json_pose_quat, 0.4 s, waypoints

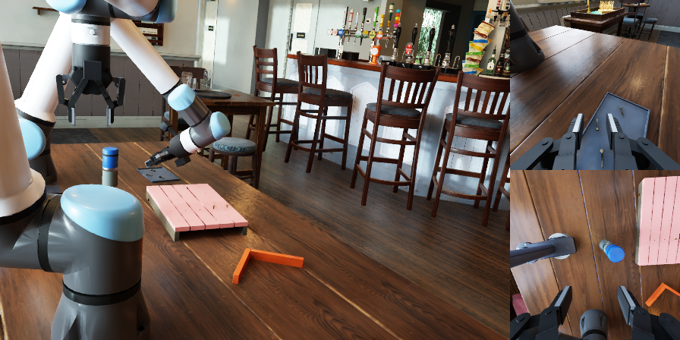R 125 -60 1044, 0 0 -100, 98 -17 1, 64. L 424 344 820, -44 70 -57, 85 53 -1, 32. Camera -118 -1096 1239, 52 81 -27, 85 -52 10
{"right": {"position": [0.125, -0.060, 1.044], "rotation": [0.003, 0.766, 0.642, 0.001], "gripper": 0.064}, "left": {"position": [0.424, 0.344, 0.820], "rotation": [0.407, -0.432, -0.774, -0.223], "gripper": 0.032}}

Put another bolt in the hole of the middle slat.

{"right": {"position": [0.126, -0.060, 1.044], "rotation": [0.002, 0.766, 0.642, 0.000]}, "left": {"position": [0.426, 0.351, 0.803], "rotation": [0.411, -0.430, -0.771, -0.227]}}
